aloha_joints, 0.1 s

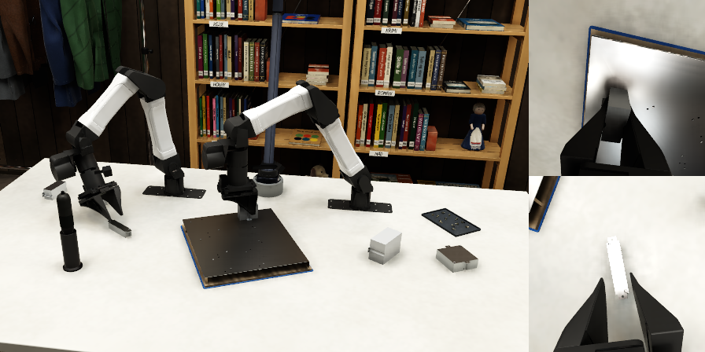R joints -45 10 122 54 60 78, 330 -394 49, 29 42 -86, 82 -57 -1, 36. L joints 60 31 79 69 90 -5, 245 -15 54, 0 0 -100, 90 43 0, 24. Camera 1689 208 791, -91 -12 -40, -14 99 2
[1.048, 0.548, 1.388, 1.202, 1.568, -0.083, 0.32, -0.779, 0.175, 2.125, 0.951, 1.044, 1.369, 0.48]

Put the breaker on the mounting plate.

[1.048, 0.550, 1.389, 1.198, 1.568, -0.078, 0.18, -0.779, 0.175, 2.125, 0.951, 1.044, 1.369, 0.48]
